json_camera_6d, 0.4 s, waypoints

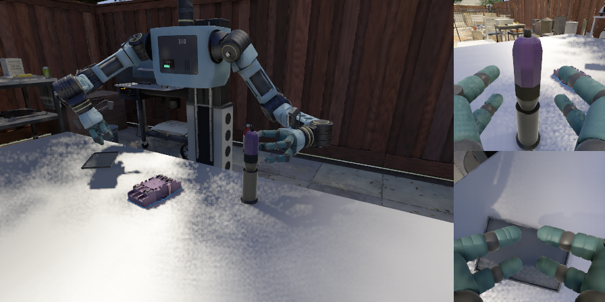R -426 -30 972, 38 79 48, 42 31 -85, 14, tips 19 -15 109, 19 15 109, -19 15 109, -19 -15 109. L 88 -7 700, -86 22 -45, -50 -29 81, 62, tips 19 39 131, 19 -40 131, -19 -40 131, -19 39 131. Base. Camera 375, 1 -94 -34
{"right": {"position": [-0.426, -0.030, 0.972], "rotation": [0.823, -0.527, 0.212, 0.418, 0.310, -0.854], "gripper": 0.014, "thumb": [0.019, -0.015, 0.109], "index": [0.019, 0.015, 0.109], "middle": [-0.019, 0.015, 0.109], "ring": [-0.019, -0.015, 0.109]}, "left": {"position": [0.088, -0.007, 0.700], "rotation": [-0.044, -0.932, -0.360, -0.501, -0.291, 0.815], "gripper": 0.062, "thumb": [0.019, 0.039, 0.131], "index": [0.019, -0.040, 0.131], "middle": [-0.019, -0.040, 0.131], "ring": [-0.019, 0.039, 0.131]}, "base": [0.000, 0.000, 0.000]}

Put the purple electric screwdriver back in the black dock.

{"right": {"position": [-0.426, -0.030, 0.972], "rotation": [0.823, -0.527, 0.212, 0.418, 0.309, -0.854], "gripper": 0.014, "thumb": [0.019, -0.014, 0.109], "index": [0.019, 0.015, 0.109], "middle": [-0.019, 0.015, 0.109], "ring": [-0.019, -0.015, 0.109]}, "left": {"position": [0.115, -0.019, 0.713], "rotation": [-0.043, -0.932, -0.360, -0.499, -0.292, 0.816], "gripper": 0.062, "thumb": [0.019, 0.039, 0.131], "index": [0.019, -0.040, 0.131], "middle": [-0.019, -0.039, 0.131], "ring": [-0.019, 0.039, 0.131]}, "base": [0.000, 0.000, 0.000]}
